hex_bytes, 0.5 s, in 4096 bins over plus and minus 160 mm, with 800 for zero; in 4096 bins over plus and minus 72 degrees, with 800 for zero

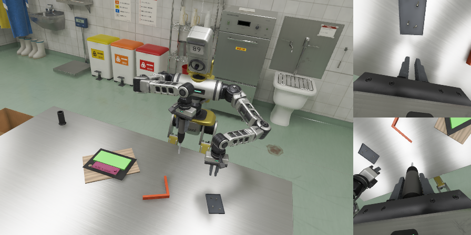R 86 690 999, 0 100 0, -85 0 52, 38. L 266 887 893, 0 100 0, -99 0 14, 15. Base. Camera 986, 5 53 84, 100 -9 0

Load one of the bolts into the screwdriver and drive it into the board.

800800800800800800BF7955771880808807D71E0F800800800
